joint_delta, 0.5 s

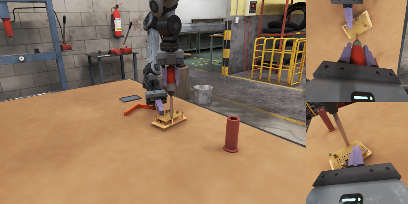R joints 24 27 -91 62 9 28 -147, 367 -8 55, 29 89 -35, 95 -31 0, 0. L joints 76 14 -116 99 -63 -17 -124, 354 48 190, -1 0 -100, -88 47 1, 35. Torso joints 616. Base. Camera 819 714 400, -47 -82 -33, -86 51 -4

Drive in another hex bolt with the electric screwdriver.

R500500497499495491500501 L493499495497507491497466 B500500500
